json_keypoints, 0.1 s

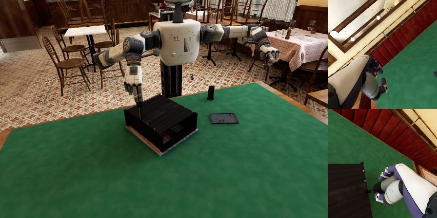R 597 -392 1012, -4 1 -100, 96 -28 -4, 37, tips 15 21 124, 24 73 126, 6 73 126, -10 40 67, -21 39 60. L 558 338 1024, 48 -13 -87, -84 23 -50, 5, tips 18 -32 106, 18 -62 108, 6 -44 74, -10 -40 66, -22 -39 59. Base. Camera 1361 -492 1441, -80 22 -55, 29 96 -4
{"right": {"points": [602.0, -392.9, 1131.9, 570.0, -384.1, 1013.1, 624.7, -400.1, 1010.9], "thumb": [14.7, 20.7, 124.2], "index": [23.7, 72.6, 125.5], "middle": [6.5, 72.9, 125.8], "ring": [-10.0, 39.7, 67.2], "little": [-21.3, 38.7, 59.9]}, "left": {"points": [500.6, 353.3, 1128.4, 548.0, 340.8, 1018.1, 569.0, 335.0, 1030.7], "thumb": [17.6, -32.5, 106.1], "index": [18.2, -61.5, 107.7], "middle": [5.8, -43.7, 74.1], "ring": [-9.9, -40.2, 65.9], "little": [-21.5, -39.2, 59.2]}, "base": [0.0, 0.0, 0.000]}

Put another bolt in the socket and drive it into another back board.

{"right": {"points": [602.4, -396.7, 1129.3, 569.9, -387.1, 1010.8, 623.9, -403.4, 1008.1], "thumb": [15.7, 21.7, 124.2], "index": [23.7, 72.5, 125.6], "middle": [6.5, 73.0, 125.8], "ring": [-10.0, 39.7, 66.2], "little": [-20.8, 38.8, 59.1]}, "left": {"points": [501.1, 353.1, 1127.9, 548.4, 340.5, 1017.6, 569.5, 334.8, 1030.2], "thumb": [17.6, -32.8, 106.2], "index": [18.2, -61.3, 107.5], "middle": [5.7, -43.9, 74.3], "ring": [-10.0, -40.2, 66.0], "little": [-21.3, -39.3, 58.6]}}
